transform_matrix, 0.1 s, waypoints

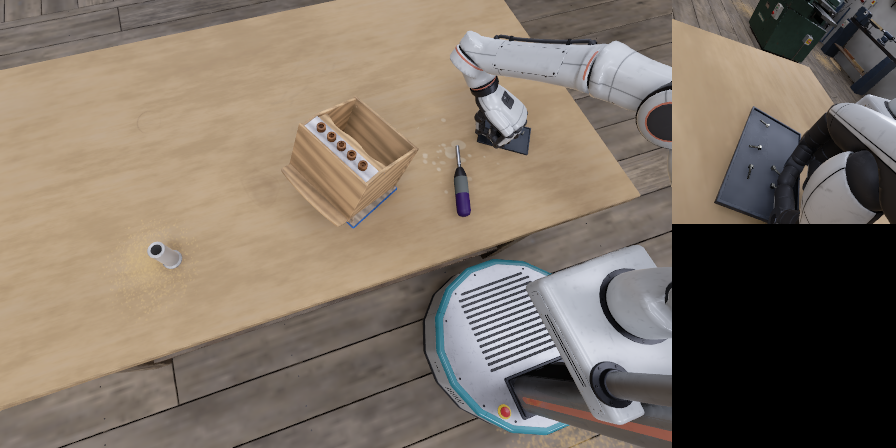R 600 65 3, -7 -4 -100, -72 -69 8, 0, tips 24 58 154, 27 74 156, 9 61 95, -14 57 85, -30 57 77. Base. Camera 198 706 838, 32 -14 -94, -32 -95 3
matrix: 0.694 -0.717 -0.070 0.600 -0.720 -0.693 -0.041 0.065 -0.019 0.079 -0.997 0.003; gripper: 0.000; thumb: 0.024 0.058 0.154; index: 0.027 0.074 0.156; middle: 0.009 0.061 0.095; ring: -0.014 0.057 0.085; little: -0.030 0.057 0.077
base: 0.000 0.000 0.000

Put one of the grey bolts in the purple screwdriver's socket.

matrix: 0.696 -0.715 -0.062 0.600 -0.718 -0.695 -0.043 0.066 -0.012 0.075 -0.997 0.019; thumb: 0.025 0.060 0.153; index: 0.027 0.072 0.155; middle: 0.009 0.062 0.096; ring: -0.014 0.059 0.085; little: -0.029 0.057 0.077
